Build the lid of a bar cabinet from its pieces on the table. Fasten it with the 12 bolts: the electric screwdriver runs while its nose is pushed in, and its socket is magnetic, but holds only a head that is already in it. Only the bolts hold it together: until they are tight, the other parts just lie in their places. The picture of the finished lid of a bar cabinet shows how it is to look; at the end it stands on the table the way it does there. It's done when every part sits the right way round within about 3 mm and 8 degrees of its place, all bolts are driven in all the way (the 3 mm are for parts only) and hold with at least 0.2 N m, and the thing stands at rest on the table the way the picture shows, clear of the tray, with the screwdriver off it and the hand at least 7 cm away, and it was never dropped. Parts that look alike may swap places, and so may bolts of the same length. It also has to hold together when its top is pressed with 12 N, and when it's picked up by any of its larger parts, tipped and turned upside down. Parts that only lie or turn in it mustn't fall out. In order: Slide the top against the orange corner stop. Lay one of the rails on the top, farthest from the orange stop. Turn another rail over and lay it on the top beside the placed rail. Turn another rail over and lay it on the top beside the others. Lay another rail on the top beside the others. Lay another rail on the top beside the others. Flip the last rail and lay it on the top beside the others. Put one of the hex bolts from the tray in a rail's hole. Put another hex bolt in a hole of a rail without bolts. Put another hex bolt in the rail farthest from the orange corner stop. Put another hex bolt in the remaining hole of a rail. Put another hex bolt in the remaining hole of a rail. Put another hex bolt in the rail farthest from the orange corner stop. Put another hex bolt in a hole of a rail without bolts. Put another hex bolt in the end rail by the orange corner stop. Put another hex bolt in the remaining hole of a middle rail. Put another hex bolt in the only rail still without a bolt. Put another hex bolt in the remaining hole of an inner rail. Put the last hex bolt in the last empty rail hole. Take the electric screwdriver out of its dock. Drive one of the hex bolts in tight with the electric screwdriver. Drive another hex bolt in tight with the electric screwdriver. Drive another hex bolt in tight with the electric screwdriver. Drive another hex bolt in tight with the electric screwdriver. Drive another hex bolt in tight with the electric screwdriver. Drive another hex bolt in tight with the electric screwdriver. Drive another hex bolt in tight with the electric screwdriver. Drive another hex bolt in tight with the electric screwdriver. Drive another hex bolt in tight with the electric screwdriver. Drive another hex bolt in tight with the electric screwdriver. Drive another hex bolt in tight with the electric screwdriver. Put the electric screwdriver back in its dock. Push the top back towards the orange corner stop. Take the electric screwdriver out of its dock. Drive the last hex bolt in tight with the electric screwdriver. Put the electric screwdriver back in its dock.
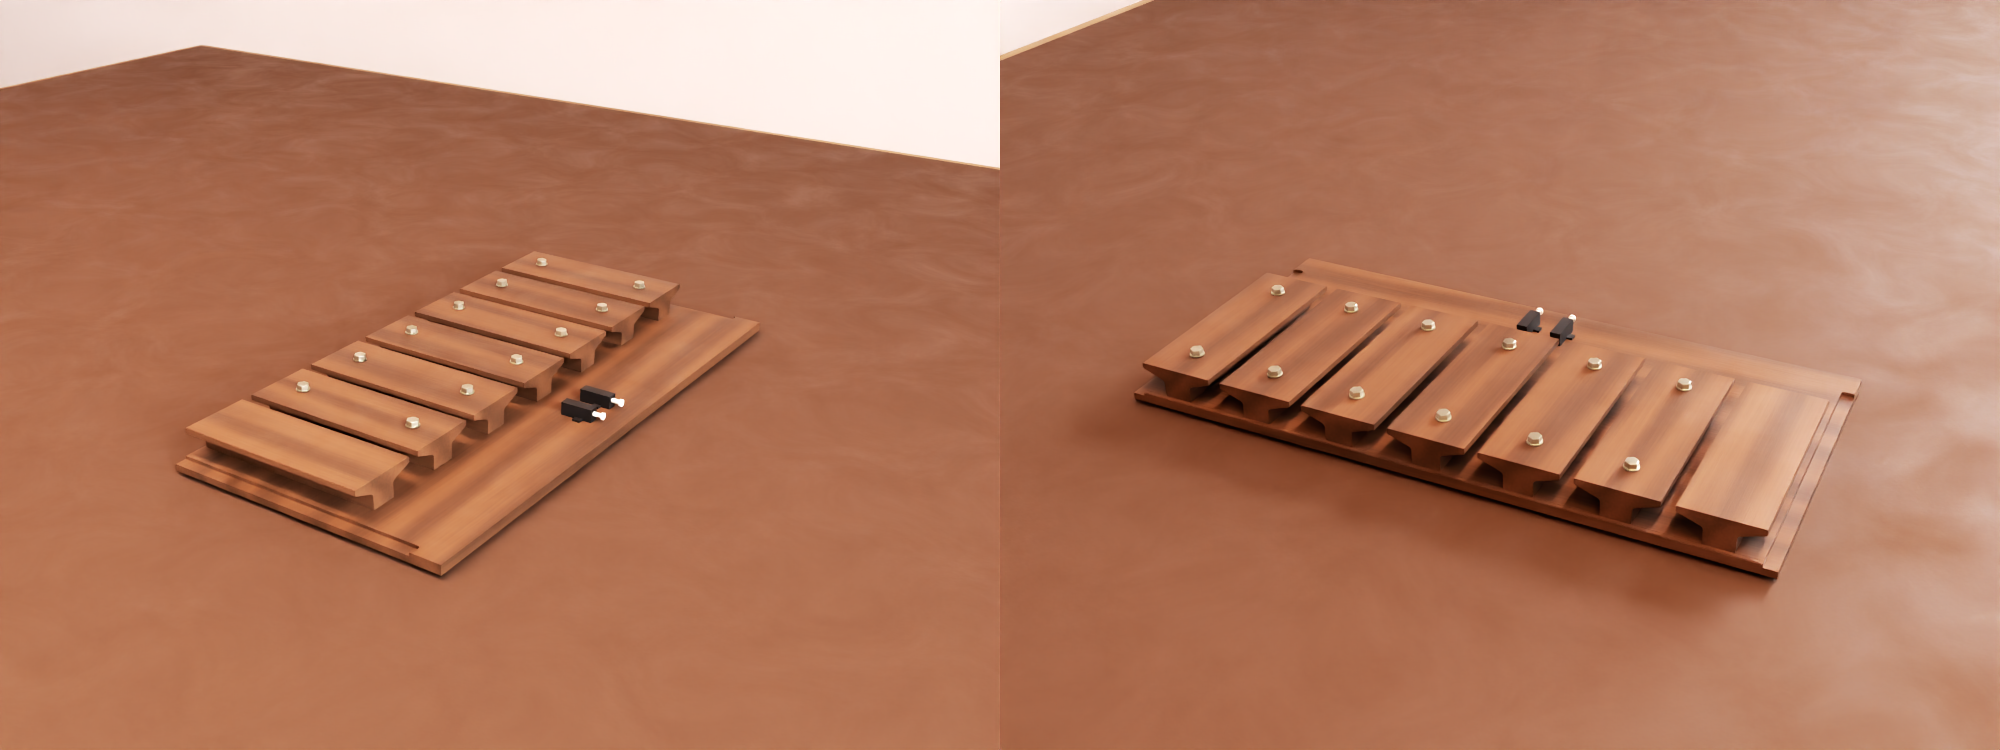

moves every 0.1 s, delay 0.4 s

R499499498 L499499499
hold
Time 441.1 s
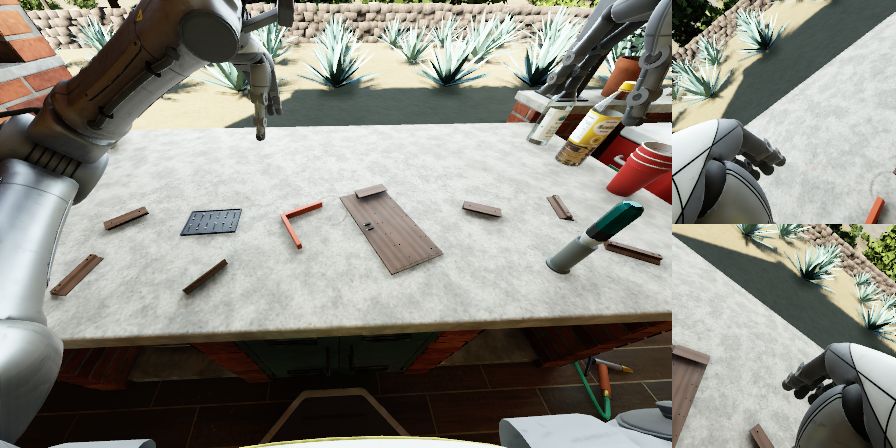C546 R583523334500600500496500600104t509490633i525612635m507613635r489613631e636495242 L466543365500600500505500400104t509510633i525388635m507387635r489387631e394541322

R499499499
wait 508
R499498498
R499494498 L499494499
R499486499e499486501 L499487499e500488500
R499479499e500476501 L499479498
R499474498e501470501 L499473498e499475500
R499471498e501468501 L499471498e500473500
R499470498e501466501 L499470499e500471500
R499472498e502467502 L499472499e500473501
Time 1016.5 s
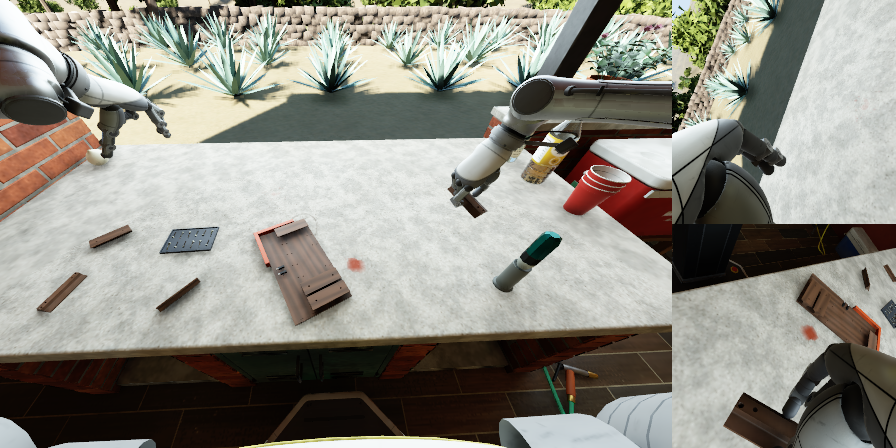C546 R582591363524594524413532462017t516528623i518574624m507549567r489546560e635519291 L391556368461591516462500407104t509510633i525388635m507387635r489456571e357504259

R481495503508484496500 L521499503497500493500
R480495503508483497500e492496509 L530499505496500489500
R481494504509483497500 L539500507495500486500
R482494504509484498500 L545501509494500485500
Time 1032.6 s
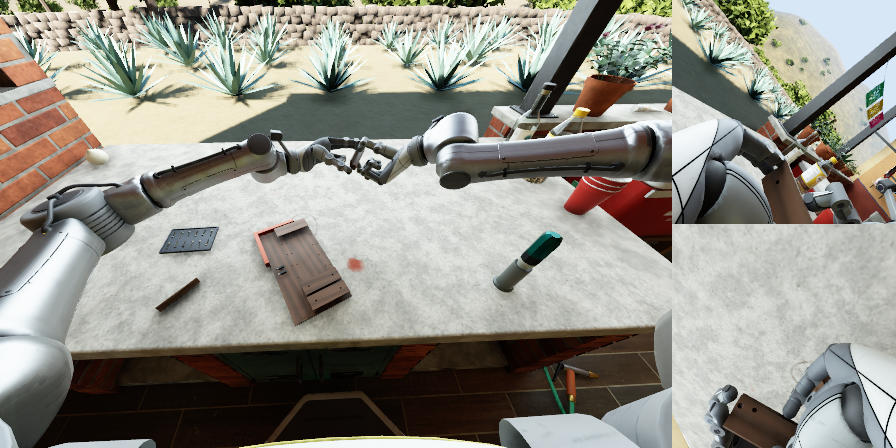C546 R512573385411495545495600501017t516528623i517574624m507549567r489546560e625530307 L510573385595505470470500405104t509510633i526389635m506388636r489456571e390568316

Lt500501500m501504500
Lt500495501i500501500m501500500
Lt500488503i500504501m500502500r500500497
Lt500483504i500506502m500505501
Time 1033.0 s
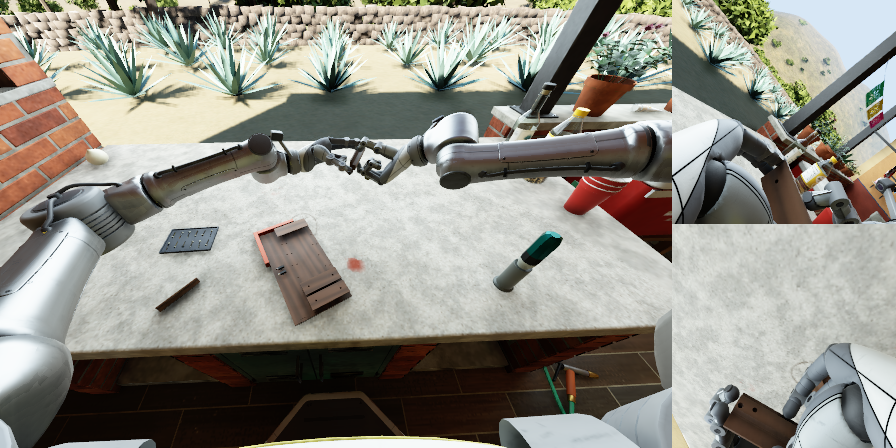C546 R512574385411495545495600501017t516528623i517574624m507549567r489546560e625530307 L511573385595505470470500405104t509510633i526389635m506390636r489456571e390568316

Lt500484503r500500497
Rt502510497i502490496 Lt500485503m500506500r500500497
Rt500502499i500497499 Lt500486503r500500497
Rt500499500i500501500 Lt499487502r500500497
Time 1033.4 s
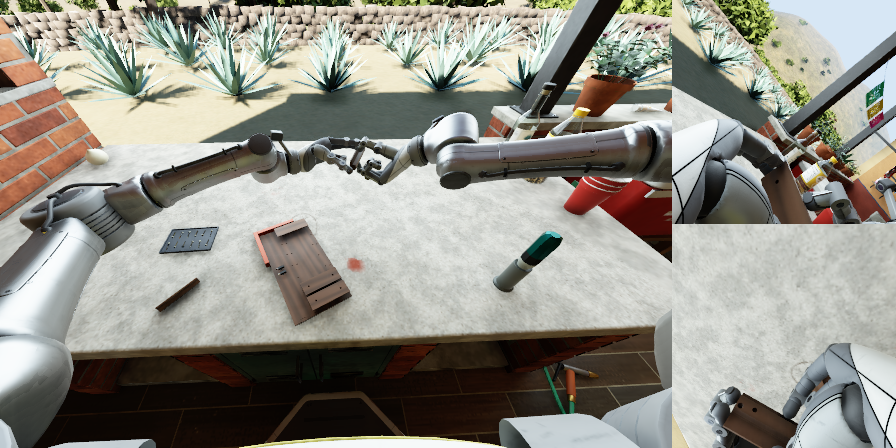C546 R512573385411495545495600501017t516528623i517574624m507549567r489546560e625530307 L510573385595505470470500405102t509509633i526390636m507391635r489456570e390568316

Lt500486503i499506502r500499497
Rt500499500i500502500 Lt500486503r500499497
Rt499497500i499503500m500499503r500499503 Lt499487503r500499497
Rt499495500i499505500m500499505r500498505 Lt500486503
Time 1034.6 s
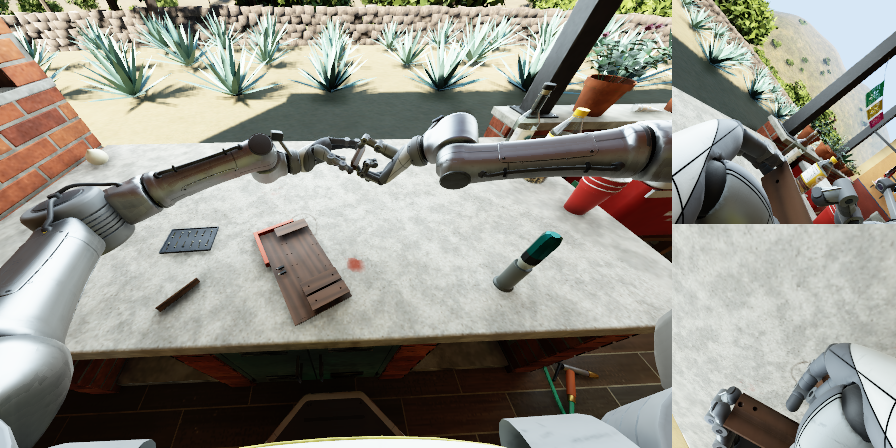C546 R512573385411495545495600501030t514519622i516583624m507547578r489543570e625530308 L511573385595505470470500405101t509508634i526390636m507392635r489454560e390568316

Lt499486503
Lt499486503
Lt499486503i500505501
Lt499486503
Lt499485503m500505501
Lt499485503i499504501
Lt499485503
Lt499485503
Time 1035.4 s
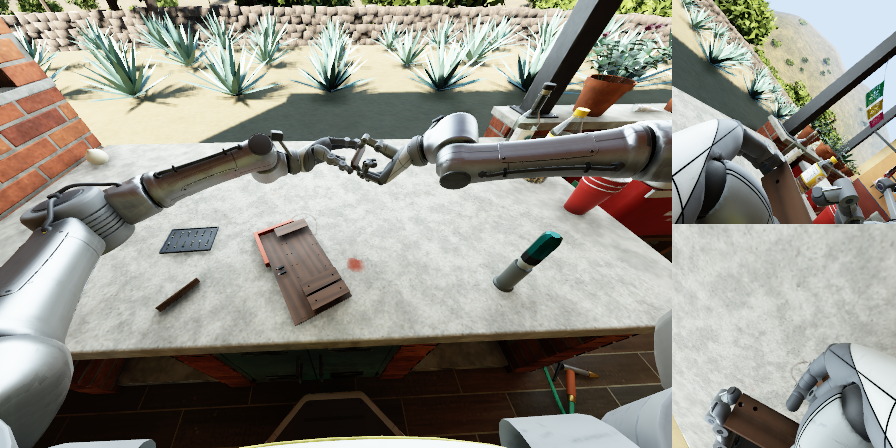C546 R512573385411495545495600501030t514519622i516583624m507547580r489544571e625530307 L511573385595505470470500405101t509508634i526391636m507392635r489454560e390568316

Lt499485503
Lt499485503
Lt499485503
Lt499485503
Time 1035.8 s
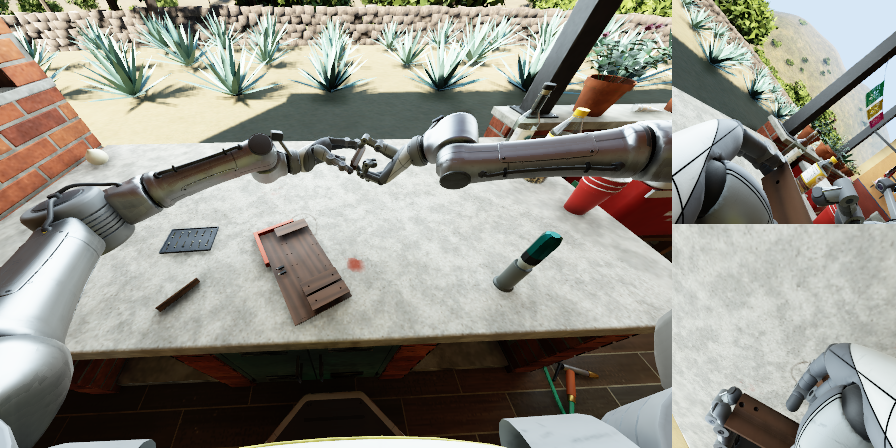C546 R512573385411495545495600501030t514519622i516583624m507547580r489544571e625530307 L511573385595505470470500405100t509508634i526391636m507392636r489454560e390568316

Lt499485503
Lt499485503
Lt499485503
Lt499485503
Lt499485503
Lt499485503
Lt499485503
Lt499485503
Lt499485503
Lt499485503
Lt499485503
Lt499485503
Lt499485503
Lt499485503
Lt499485503
Lt499485503
Lt499484503
Lt499484503
Lt499485503
Lt499485503
Lt499485503
Lt499485503
Lt499485503
Lt499485503
Lt499485503
Lt499485503
Lt498485503
Lt498485503
Lt498485503
Lt498485503
Lt498485503
Lt498485503
Lt498485503
Lt498485503
Lt498485503
Lt498485503
Lt498485503
Lt498485503
Lt498485503
Lt498485503
Lt498485503
Lt498485503
Lt498485503
Lt498485503
Lt498485503
Lt498485503
Lt498485503
Lt498485503
Lt498485503
Lt498485503
Lt498485503
Lt498485503
Lt498485503i500504501
Lt498485503
Lt498485503
Lt498485503
Lt498485503
Lt498485503
Lt498485503
Lt498485503
Lt498485503
Lt498485503
Lt498485503
Lt498485503
Lt498485503
Lt498485503
Lt498485503
Lt498485503
Lt498485503
Lt498485503
Lt498485503
Lt498485503
Lt498485503
Lt498485503
Lt498485503
Lt498485503
Lt498485503
Lt498485503
Lt498485503
Lt498485503
Lt498485503
Lt498485503
Lt498485503
Lt498485503
Lt498485503
Lt498485503
Lt498485503
Lt498485503
Lt498485503m501505500
Lt498485503
Lt498485503m500505500
Lt498485503
Lt498485503
Lt498485503
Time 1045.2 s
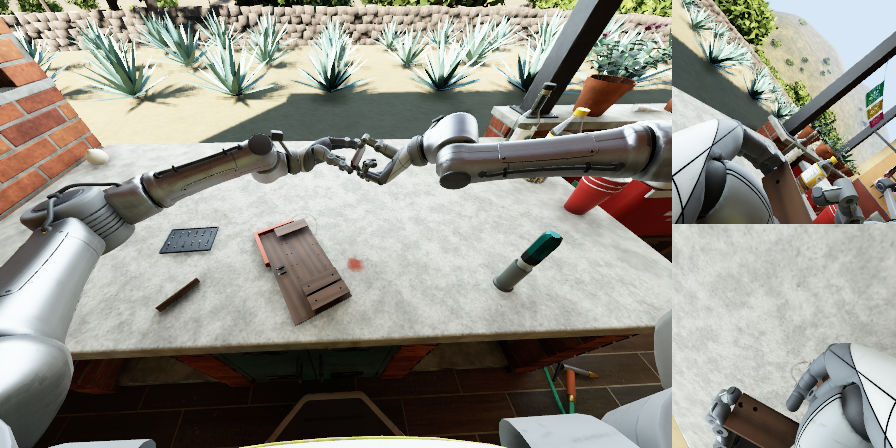C546 R512573385411495545495600501030t514519622i516583624m507547580r489544571e625530307 L511573385595505470470500405101t509508634i526391636m508392636r489454560e390568316

Lt498485503
Lt498485503
Lt498485503i499504501
Lt498485503
Lt498485503
Lt498485503
Lt498485503
Lt498485503
Lt498485503
Lt498485503
Lt498485503
Lt498485503
Lt498485503
Lt498485503
Lt498485503
Lt498485503
Lt498485503
Lt498485503
Lt498485503
Lt498485503
Lt498485503
Lt498485503
Lt498485503
Lt498485503
Lt498485503
Lt498485503
Lt498485503
Lt498485503
Lt498485503
Lt498485503
Lt498485503
Lt498485503
Lt498485503
Lt498485503
Lt498485503
Lt498485503
Lt498485503
Lt498485503
Lt498485503
Lt498485503
Lt498485503
Lt498485503
Lt498485503
Lt498485503
Lt498485503
Lt498485503
Lt498485503
Lt498485503
Lt498485503
Lt498485503
Lt498485503
Lt498485503
Lt498485503
Lt498485503
Lt498485503
Lt498486503
Lt498486503
Lt498485503
Lt499485503
Lt499485503
Lt498486502
Lt498486502m500506500
Lt498486502
Lt498486503
Lt498486503
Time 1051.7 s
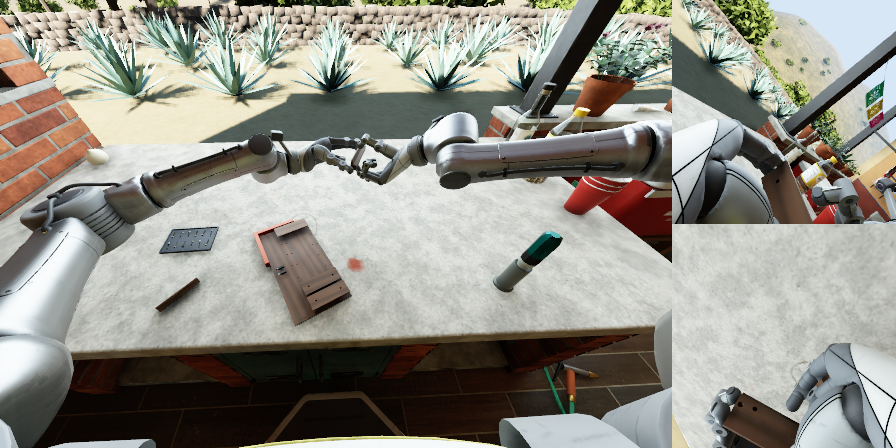C546 R512573385411495545495600501030t514519622i516583624m507547580r489544571e625530307 L511573385595505470470500405100t509507634i526390636m507392636r489454560e390568316

Lt498486503
Lt499485503
Lt498485503i500504501
Lt498486503
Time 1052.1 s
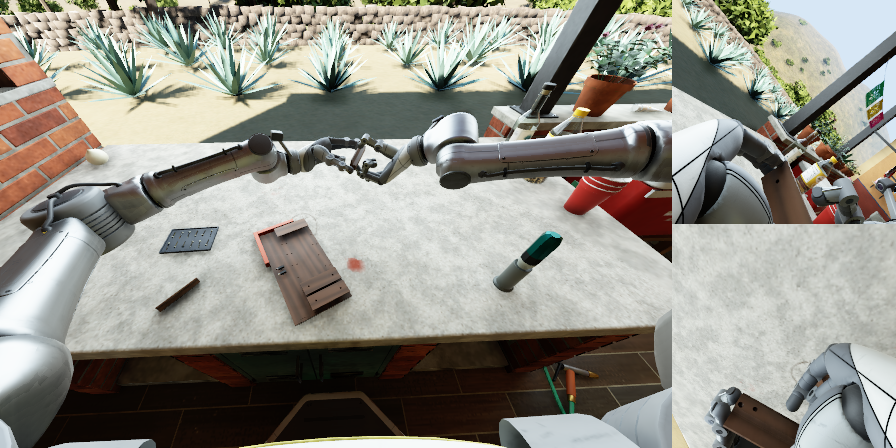C546 R512573385411495545495600501030t514519622i516583624m507547580r489544571e625530307 L511573385595505470470500405100t509508634i526391636m507392636r489454560e390568316

Lt498486503
Lt498486503i499504501
Lt499485503i499503501
Lt499485503
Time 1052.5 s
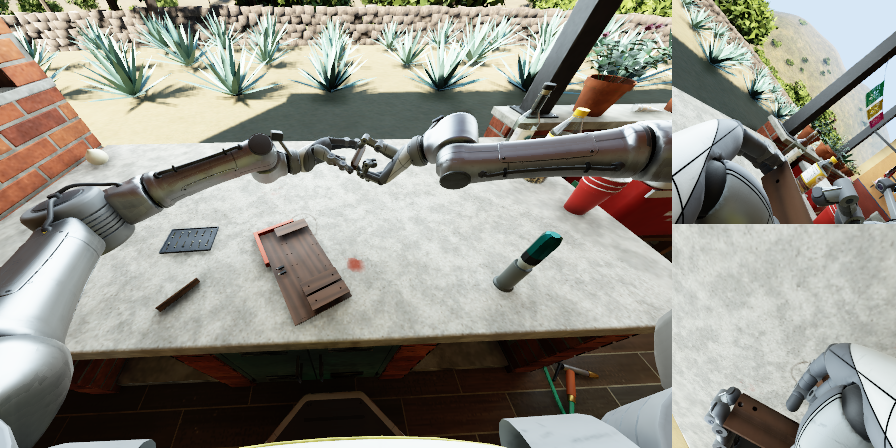C546 R512573385411495545495600501030t514519622i516583624m507547580r489544571e625530307 L511573385595505470470500405100t509507634i526390636m507392635r489454560e390568316

Lt499486503
Lt498487502i499505501
Lt498487502m499507501
Lt498488502
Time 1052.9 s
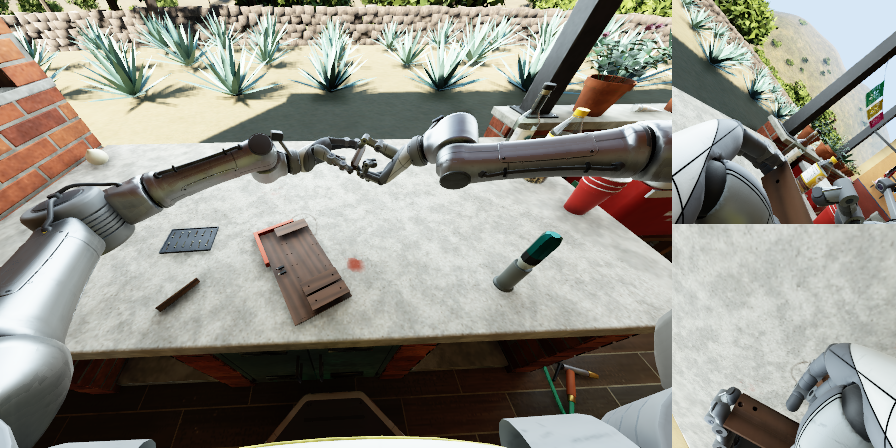C546 R512573385411495545495600501030t514519622i516583624m507547580r489544571e625530307 L511573385595505470470500405100t509507634i526390636m507392635r489454560e390568316

Lt498488502
Lt498488502i500505502m500508501
Lt498488502
Lt498488502
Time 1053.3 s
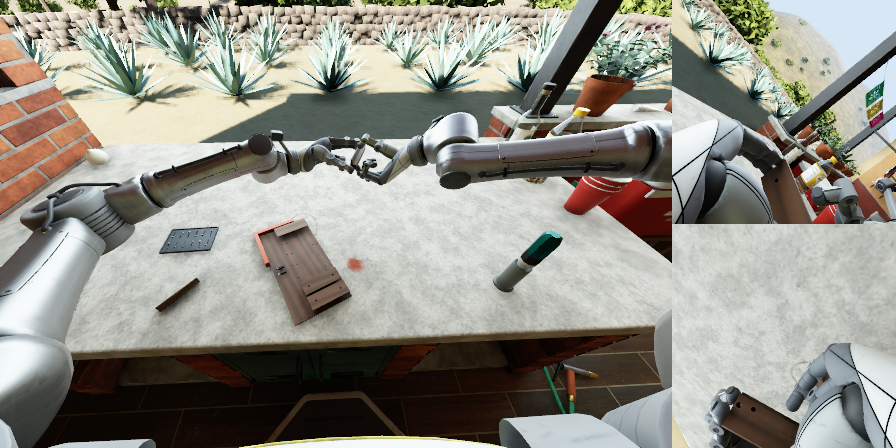C546 R512573385411495545495600501030t514519622i516583624m507547580r489544571e625530307 L511573385595505470470500405100t509506634i525390635m507391635r489454560e390568316

Lt498488502
Lt498488502
Lt497488502
Lt497488502
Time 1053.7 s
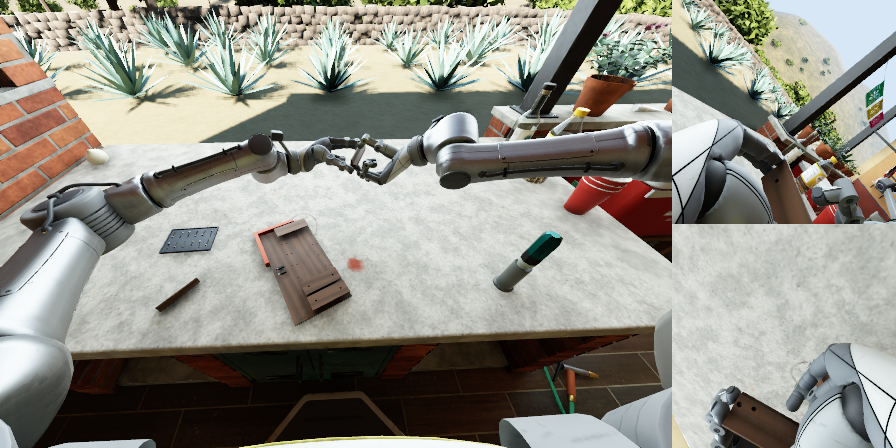C546 R512573385411495545495600501030t514519622i516583624m507547580r489544571e625530307 L511573385595505470470500405100t509506634i525390636m507391636r489454560e390568316

Lt497488502
Lt497487502m500507500
Lt497487502
Lt497487502
Lt497487502
Lt497488502
Lt497488502
Lt497488502i500505501
Lt497487502
Lt497487502
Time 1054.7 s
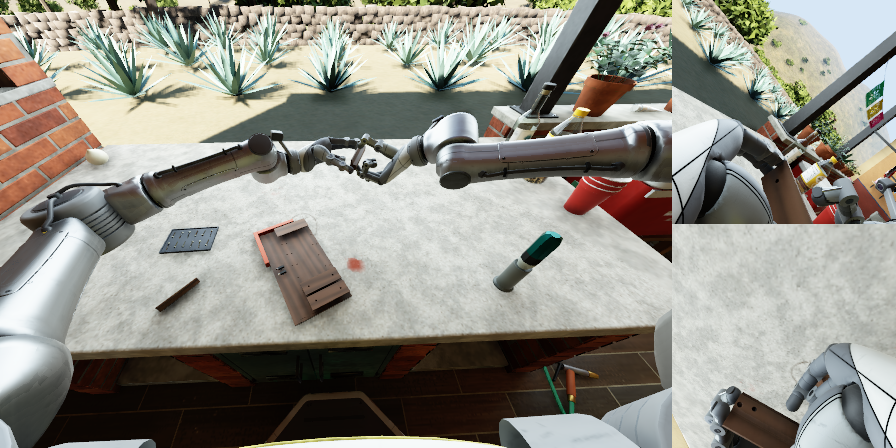C546 R512573385411495545495600501030t514519622i516583624m507547580r489544571e625530307 L511573385595505470470500405100t509507634i526390636m507392636r489454560e390568316

Lt497487502
Lt497487502m500507501
Lt497488502
Lt497488502
Lt497488502
Lt497488502
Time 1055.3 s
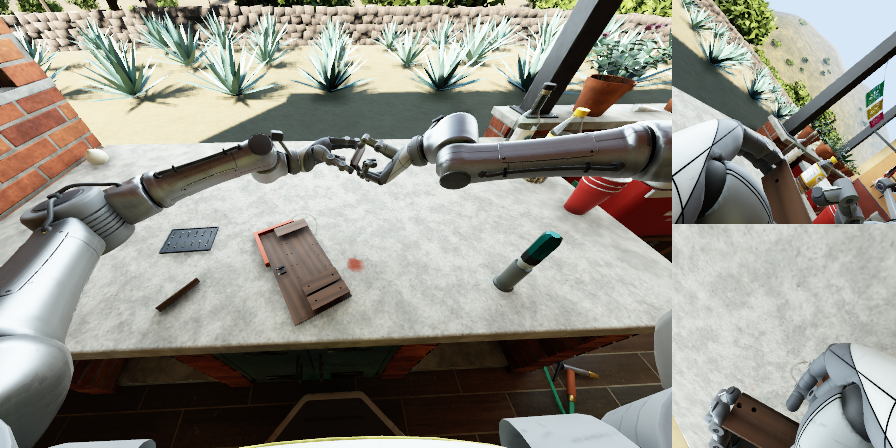C546 R512573385411495545495600501030t514519622i516583624m507547580r489544571e625530307 L511573385595505470470500405100t509507634i526390636m507392636r489454560e390568316

Lt497488502
Lt497488502
Lt497486502i500506502m499509500
Lt497486502
Lt497486502
Lt497486502m500508500
Lt497485502i500505501
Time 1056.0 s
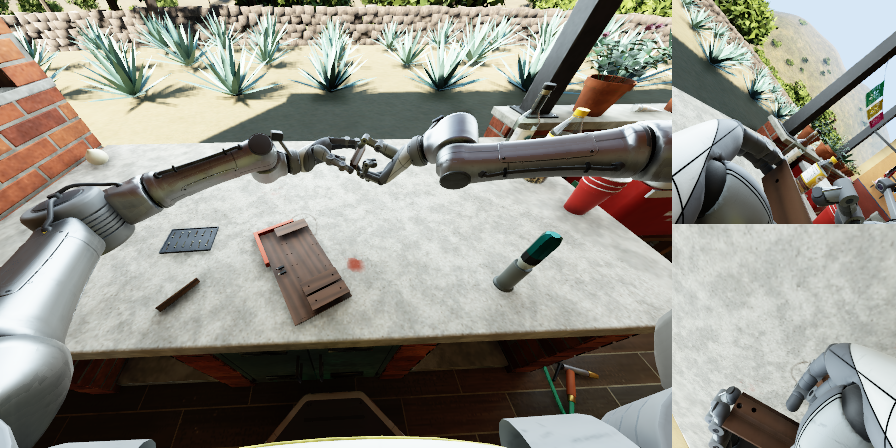C546 R512573385411495545495600501030t514519622i516583624m507547580r489544571e625530307 L511573385595505470470500405100t509507634i526391636m508392636r489454560e390568316

Lt497485502
Lt497485502
Lt497484503m500506501
Lt497483503i500503501
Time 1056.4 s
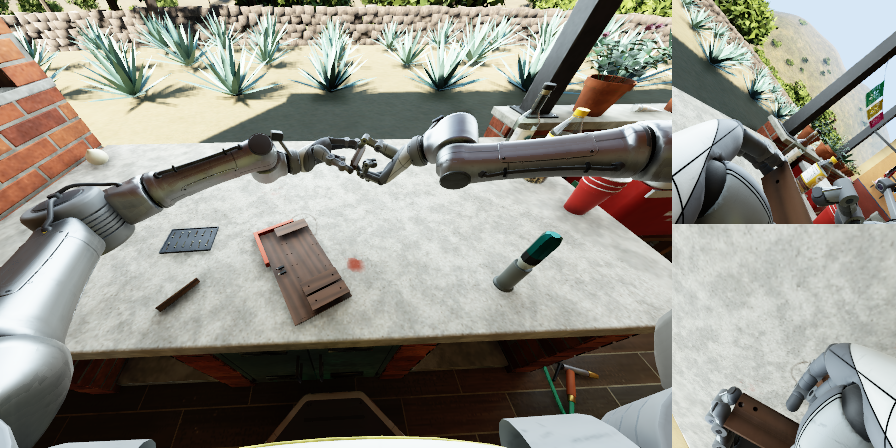C546 R512573385411495545495600501030t514519622i516583624m507547580r489544571e625530307 L511573385595505470470500405100t509507634i526391636m507392636r489454560e390568316

Lt497483503
Lt497483503
Lt497485502i499505501
Lt497486502m500508500
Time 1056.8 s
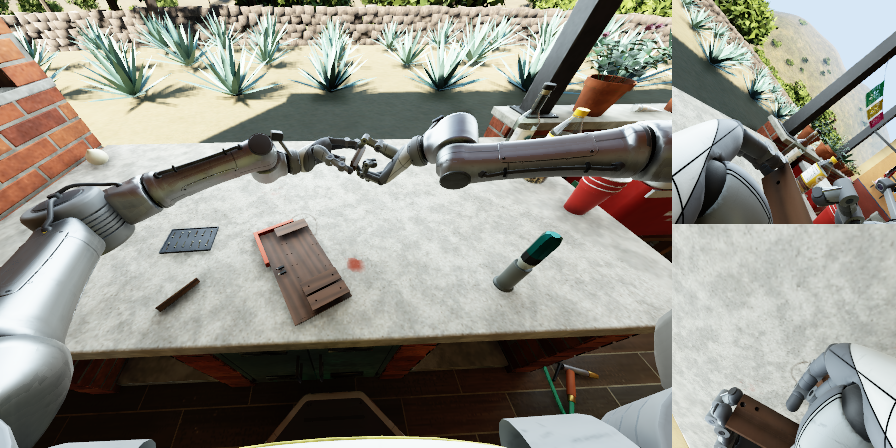C546 R512573385411495545495600501030t514519622i516583624m507547580r489544571e625530307 L511573385595505470470500405100t509509633i526392636m507394636r489454560e390568316

Lt497486502
Lt497486502
Lt497486502
Lt497486502
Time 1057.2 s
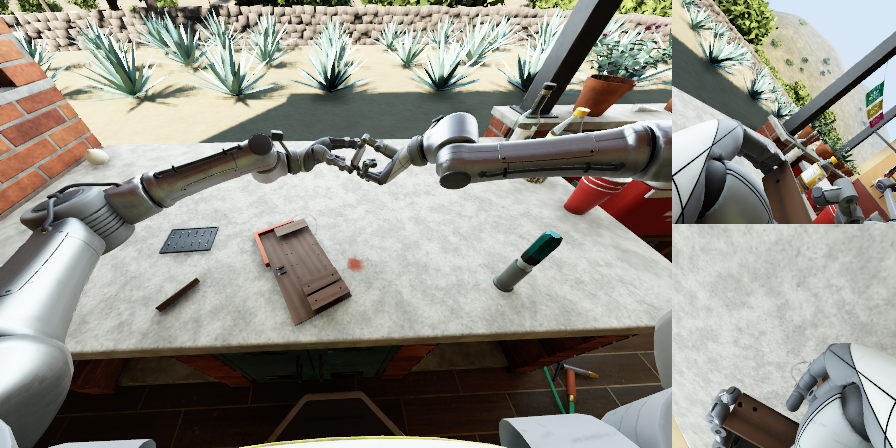C546 R512573385411495545495600501030t514519622i516583624m507547580r489544571e625530307 L511573385595505470470500405100t509507634i526390636m507392636r489454560e390568316

Lt497486502
Lt497486502
Lt497486502
Lt497486502
Lt497486502
Lt497486502
Lt497486502m499508500
Lt497486502
Lt497486502
Lt497486502
Lt497486502
Lt497486502
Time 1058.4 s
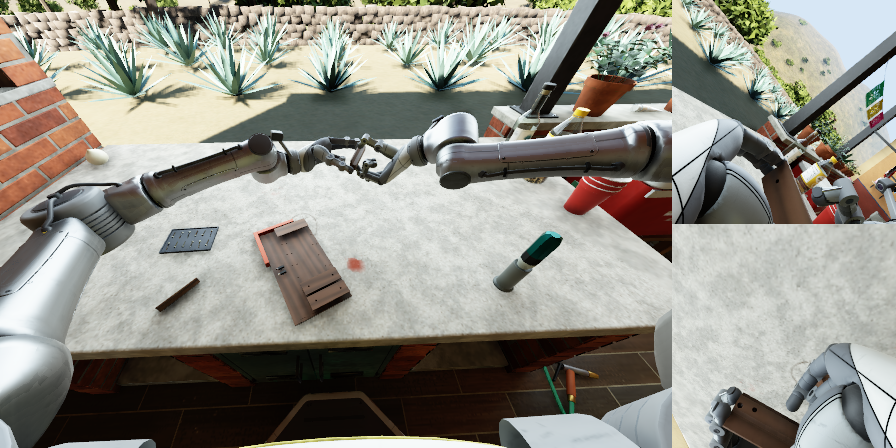C546 R512573385411495545495600501030t514519622i516583624m507547580r489544571e625530307 L511573385595505470470500405099t509507634i526391636m507392636r489454560e390568316

Lt497486502
Lt497486502
Lt497486502
Lt497486502
Lt497486502
Lt496486502
Lt496486502
Lt496486502i500505501
Lt496486502
Lt496486502
Lt496486502
Lt496486502
Lt496486502
Lt496486502
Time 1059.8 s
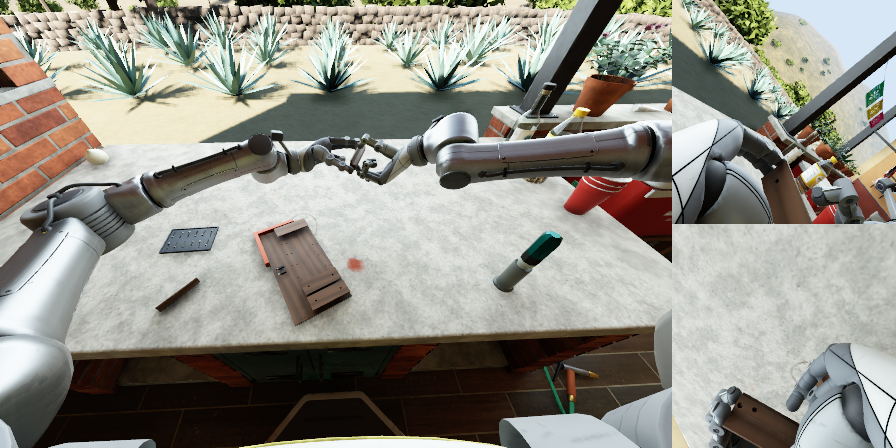C546 R512573385411495545495600501030t514519622i516583624m507547580r489544571e625530307 L511573385595505470470500405099t509507634i526391636m507392636r489454560e390568316

Lt496486502m500508501
Lt496486502
Lt496486502
Lt496486502
Lt496486502
Lt496486502
Lt496486502m500508500
Lt496486502
Lt496486502
Lt496486502
Lt496486502
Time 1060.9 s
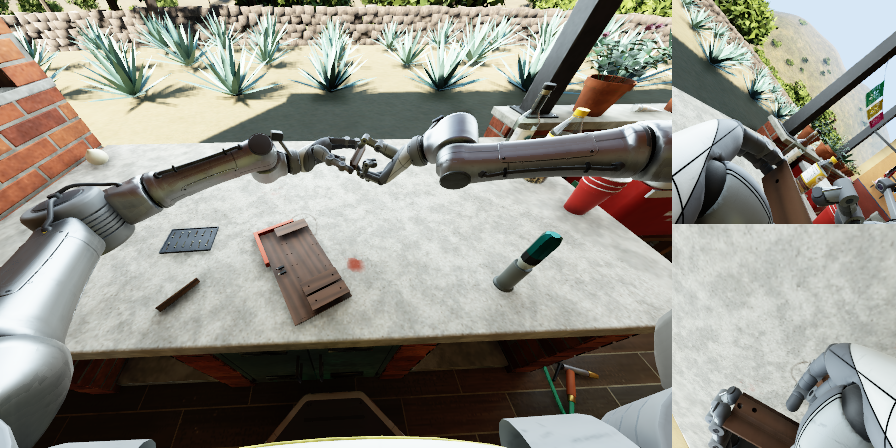C546 R512573385411495545495600501030t514519622i516583624m507547580r489544571e625530307 L511573385595505470470500405099t509507634i526391636m507392636r489454560e390568316

Lt496486502
Lt496486502
Lt496486502
Lt496486502
Lt496486502
Lt496486502
Lt496486502
Lt496486502
Lt496486502
Lt496486502
Lt496486502
Lt496486502
Lt496486502
Lt496486502
Lt496486502
Lt496486502
Lt496486502
Lt496486502
Lt496486502
Lt496486502
Lt496486502
Lt496486502
Lt496486502
Lt496486502
Lt496486502
Lt496486502
Lt496486502
Lt496486502
Lt496486502
Lt496486502
Lt496486502
Lt496486502
Lt496486502
Lt496486502
Lt496486502
Lt496486502
Lt496486502
Lt496486502
Lt496487502
Lt496487502
Lt496486502
Lt496486502
Lt496486502
Lt496486502
Lt496486502
Lt496486502
Lt496486502
Lt496486502
Lt496486502
Lt496486502
Lt496486502
Lt496486502
Lt496486502
Lt496486502
Lt496486502m499508501
Lt496486502
Lt496486502
Lt496486502i501505501
Lt496486502
Lt496486502
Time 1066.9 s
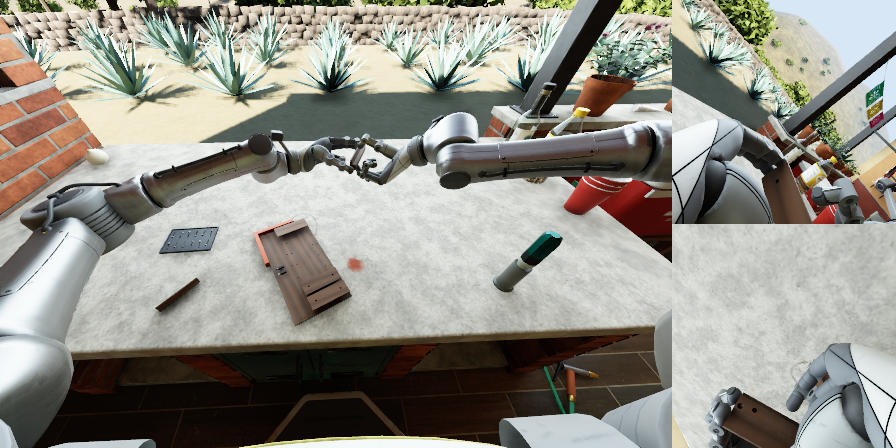C546 R512573385411495545495600501030t514519622i516583624m507547580r489544571e625530307 L511573385595505470470500405099t509507634i526391636m508392636r489454560e390568316

Lt496486502
Lt496486502
Lt496486502i499505501
Lt496486502
Lt496486502m500508500
Lt496486502
Lt496486502
Lt496486502
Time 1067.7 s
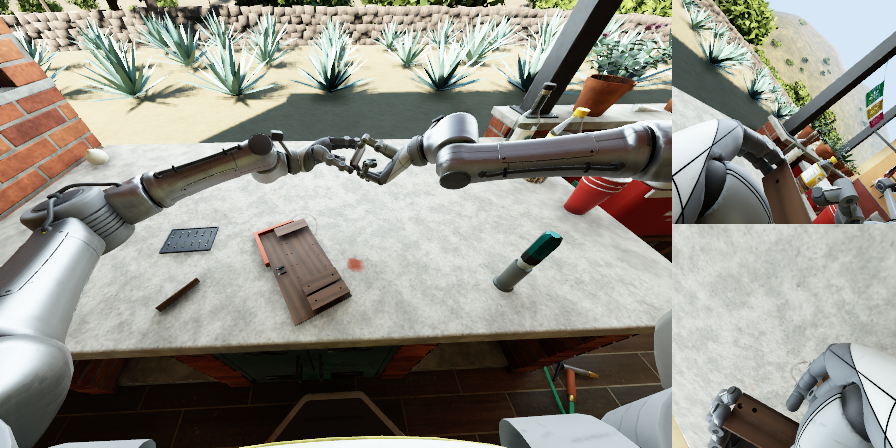C546 R512573385411495545495600501030t514519622i516583624m507547580r489544571e625530307 L511573385595505470470500405099t509507634i526392636m507392636r489454560e390568316

Lt496486502
Lt496486502
Lt496486502
Lt496486502
Lt496486502i500505502
Lt496486502
Lt496487502
Lt496487502
Lt496486502
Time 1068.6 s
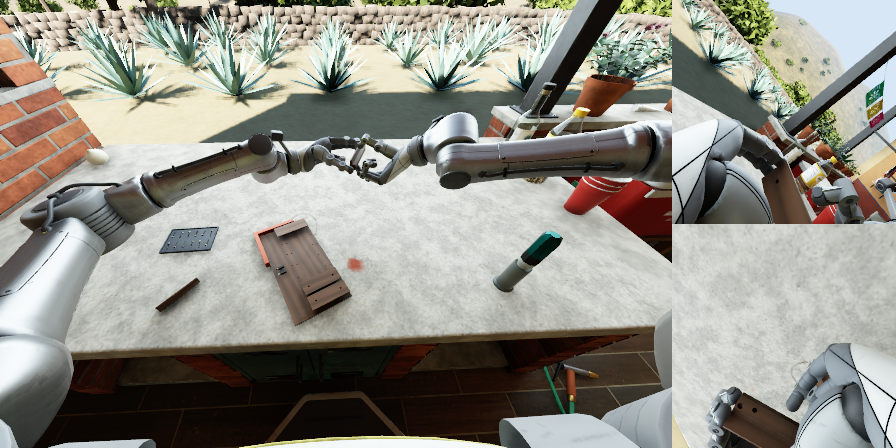C546 R512573385411495545495600501030t514519622i516583624m507547580r489544571e625530307 L511573385595505470470500405099t509507634i526392636m507392636r489454560e390568316

Lt496486502
Lt496486502
Lt496486502
Lt496486502
Lt496486502
Lt496486502
Lt496486502
Lt496486502
Lt496486502
Lt496486502
Lt496486502
Lt496486502i499505501
Lt496486502
Lt496486502
Lt496486502
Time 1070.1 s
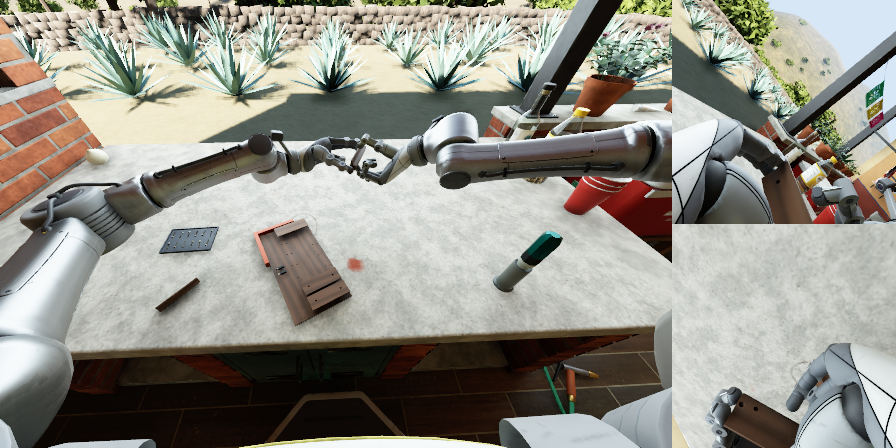C546 R512573385411495545495600501030t514519622i516583624m507547580r489544571e625530307 L511573385595505470470500405099t509507634i526391636m507393636r489454560e390568316

Lt496486502
Lt496486502
Lt496486502
Lt496486502
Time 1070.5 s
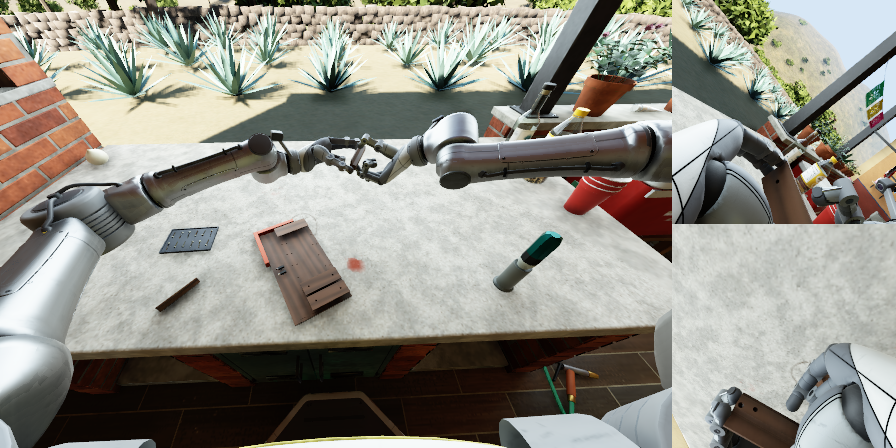C546 R512573385411495545495600501030t514519622i516583624m507547580r489544571e625530307 L511573385595505470470500405099t509507634i526391636m507392636r489454560e390568316

Lt496486502
Lt496486502
Lt496486502
Lt496486502
Lt496486502
Lt496486502
Lt496486502
Lt496486502
Lt496486502
Lt496486502
Lt496486502
Lt496486502
Lt496486502
Lt496486502
Lt496486502
Lt496486502
Lt496486502
Lt496486502
Lt496486502
Lt496486502
Lt496486502
Lt496486502
Lt496486502
Lt496486502
Lt496486502
Lt496486502
Lt496486502
Lt496486502
Lt496486502
Lt496486502
Lt496486502
Lt496486502
Lt496486502
Lt496486502
Lt496486502
Lt496486502
Lt496486502
Lt496486502
Lt496486502
Lt496486502
Lt496486502
Lt496486502
Lt496486502
Lt496486502
Lt496486502
Lt496486502
Lt496486502
Lt496486502
Lt496486502
Lt496486502
Lt496486502
Lt496486502
Lt496486502
Lt496486502i500504501
Lt496486502
Lt496486502
Lt496486502
Lt496486502
Lt496486502
Lt496486502
Lt496486502
Lt496486502
Lt496486502
Lt496486502
Lt496486502
Lt496486502
Lt496486502
Lt496486502
Lt496486502
Lt496486502
Lt496486502
Lt496486502
Lt496486502
Lt496486502
Lt496486502
Lt496486502
Lt496486502
Lt496486502
Lt496486502
Lt496486502
Lt496486502
Lt496486502
Lt496486502
Lt496486502i499504501
Lt496486502
Lt496486502
Lt496486502
Lt496486502
Lt496486502
Lt496486502
Lt496486502
Lt496486502
Lt496486502
Lt496486502
Lt495486502
Lt495486502
Lt495486502
Lt495486502
Lt495486502
Lt495486502
Lt495486502
Lt495486502
Lt495486502
Lt495486502
Lt495486502
Lt495486502
Lt495486502
Lt495486502i500504501
Lt495486502
Lt495486502
Lt495487502
Lt495487502
Lt495486502
Lt495486502
Lt495486502
Lt495487502
Lt495487502
Lt495486502
Lt495486502
Lt495486502
Lt495487502
Lt495487502
Lt495487502
Lt495486502
Lt495487502
Lt495487502
Lt495487502
Lt495487502
Lt495487502
Lt495487502
Lt495487502
Lt495487502
Lt495487502
Lt495487502
Lt495487502
Lt495487502
Lt495487502
Lt495487502
Lt495487502
Lt495487502
Lt495487502
Lt495487502
Lt495487502
Lt495487502
Lt495487502
Lt495487502
Lt495487502
Lt495487502
Lt495487502
Lt495487502
Lt495487502
Lt495487502
Lt495487502
Lt495487502
Lt495487502
Lt495487502
Lt495487502
Lt495487502
Lt495487502
Lt495487502
Lt495487502
Lt495487502
Lt494487502
Lt494487502
Lt495487502
Lt495487502
Lt494487502
Lt494487502
Lt494487502
Lt494487502
Lt494487502
Lt494487502
Lt494487502
Lt494487502
Lt494487502
Lt494487502
Lt494487502
Lt494487502
Lt494487502
Lt494487502
Lt494487502
Lt494487502
Lt494487502
Lt494487502
Lt494487502
Lt494487502
Lt494487502
Lt495487502
Lt495487502
Lt495487502
Lt495487502
Lt495487502
Lt495487502
Lt495487502
Lt495487502
Lt495487502
Lt495487502
Lt495487502
Lt495487502
Lt495487502
Lt495487502i499504501
Lt495487502
Lt495487502
Lt495487502
Lt495487501
Lt495487501
Lt494487502
Lt494487502
Lt495486502i500505501
Lt495486501
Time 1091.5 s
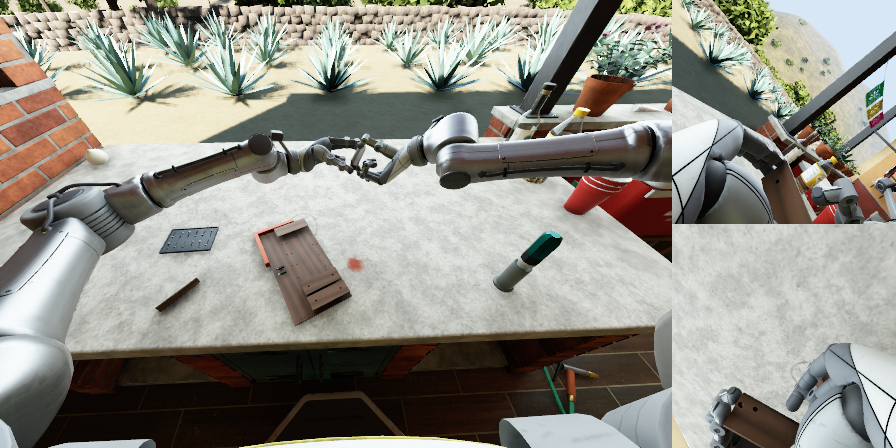C546 R512573385411495545495600501030t514519622i516583624m507547580r489544571e625530307 L511573385595505470470500405099t509507634i525391636m507392636r489454560e390568316

Lt495486501
Lt494486501
Lt494486502
Lt494486502
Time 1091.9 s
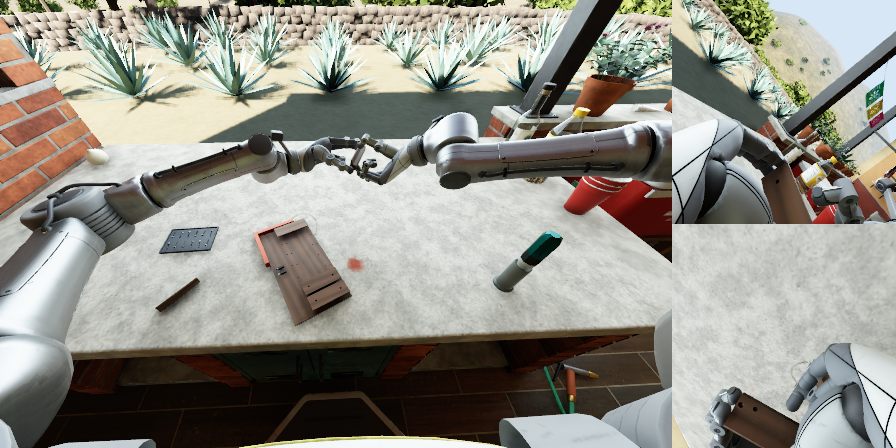C546 R512573385411495545495600501030t514519622i516583624m507547580r489544571e625530307 L511573385595505470470500405099t509507634i526391636m507392636r489454560e390568316

Lt494486502
Lt494486501
Lt494486501
Lt494486501
Lt494486502
Lt494486502
Lt494486502
Lt494486501
Lt494486501
Lt494486501
Lt494486502
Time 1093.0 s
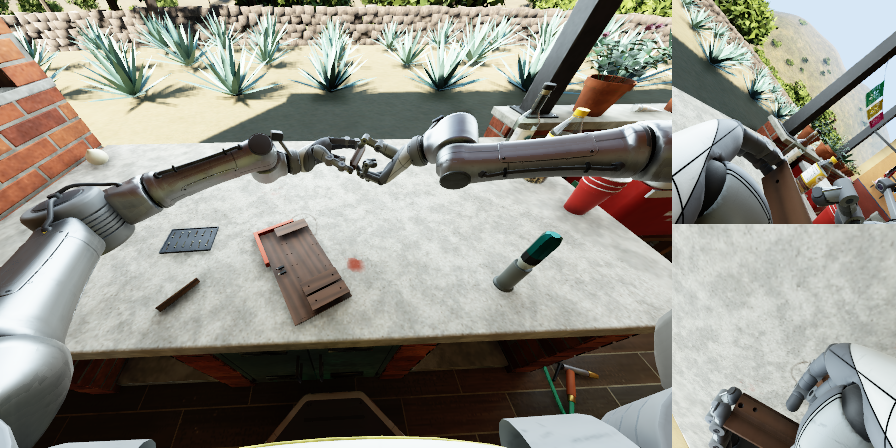C546 R512573385411495545495600501030t514519622i516583624m507547580r489544571e625530307 L511573385595505470470500405099t509507633i526392636m507392636r489454560e390568316

Lt494486502
Lt494486502
R501500497 Lt494486501
R505500495 Lt494486501
R511500492499500499500 Lt494486501
R519499488498501498500 Lt494486502
R523498486496505498500 L499496497t494486502
R524497487493508496500 L498493493499502501500t494486502
R520495490491510495500 L497488489497504501500t494486501
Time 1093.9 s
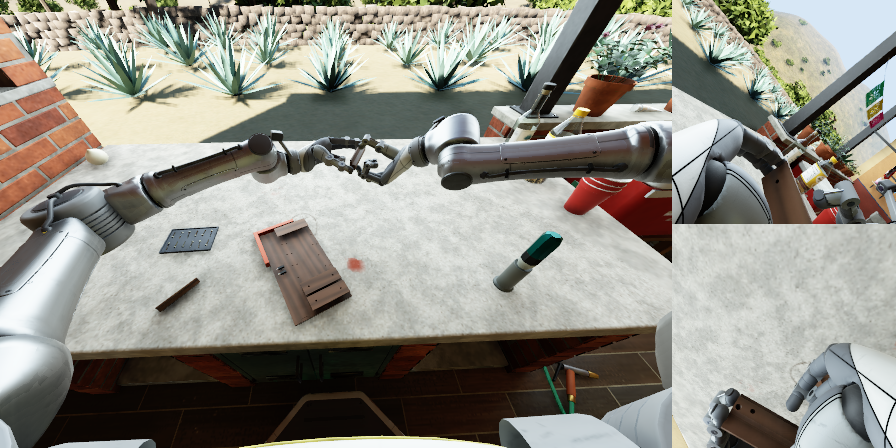C546 R513574384411495545495600501030t514519622i516583624m507547580r489544571e626530306 L511573385595505470470500405099t509507633i526392636m507392636r489454560e390568316

R515493493489512494500 L495483486495506502500t494486501
R511492496488513494500 L494478482494509503500t494486501
R509492496488513494500 L493471478493512503500t494486502e495481500
R508493497488514493500 L492468474491513503500t494486502
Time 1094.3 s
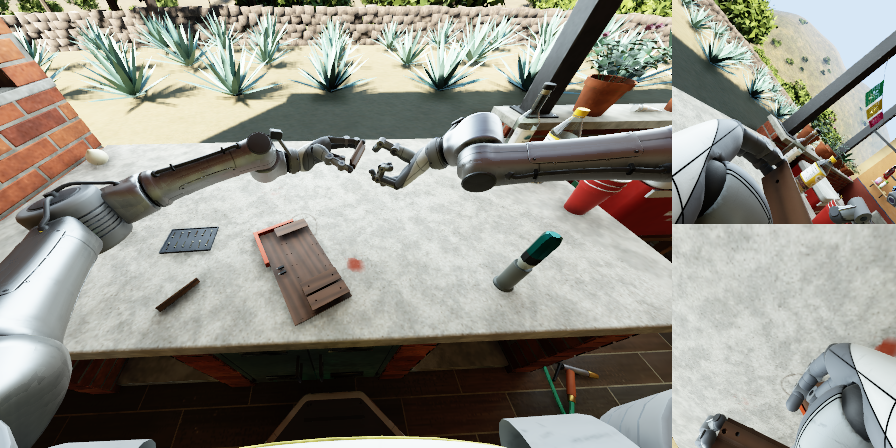C546 R523574380414501551498600494030t514519622i516583624m507547580r489544571e631525299 L510571384595505469469499405099t509507634i526392636m507392636r489454560e389566316

R507492498488514493500 L492468471491514503500t494486502e497491499
R506492498488513494500 L492469470491515504500t494486501
R505492499488514495500 L490471471491515504500t494486501e500499500
R506492499488514495500 L491474473491513503500t494486501
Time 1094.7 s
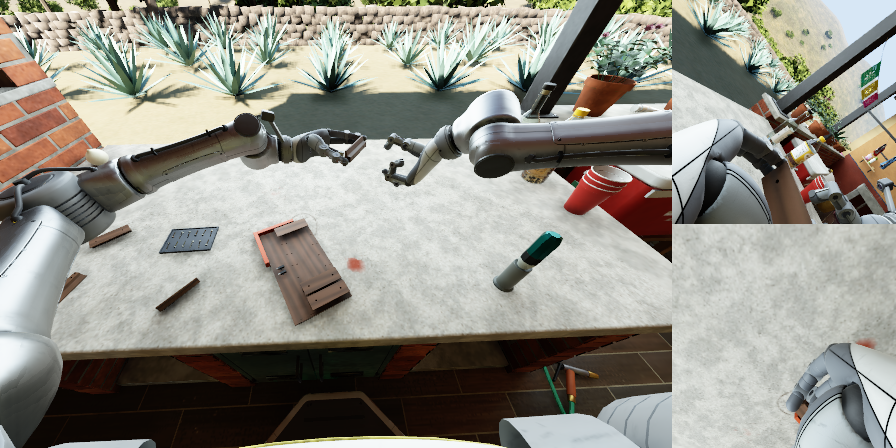C546 R530571378426518564504597477030t514519622i516583624m507547580r489544571e631519296 L508562376590505457457489410099t509507633i526392636m507392636r489454560e386558316

R506491498488514494500 L493479476492512503500t494486502e504503502
R506491498488514495500 L495483481494510502500t493486502e506507503
R507492499488514496500 L497489487496507501500t493486502
R507493500487514496500 L498494492498504501500t493486501e505507503
